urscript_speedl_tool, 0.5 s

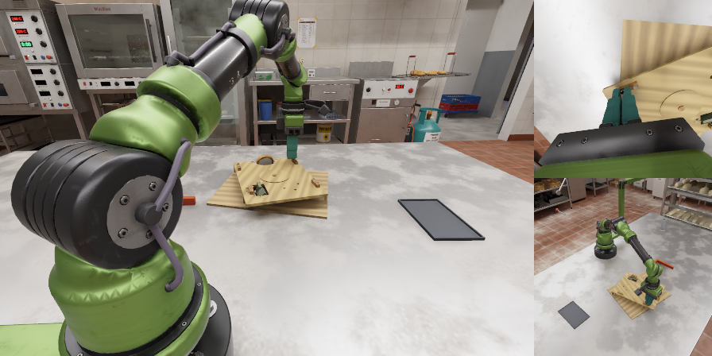R 72 255 710, 0 100 0, 2 0 -100, 7. Camera 314, -1 43 90, 100 1 0

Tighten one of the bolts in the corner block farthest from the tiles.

speedl(in_tool([0.005, -0.007, -0.002, -0.01, 0.01, 1.48]), a=5)
rq_move(235)
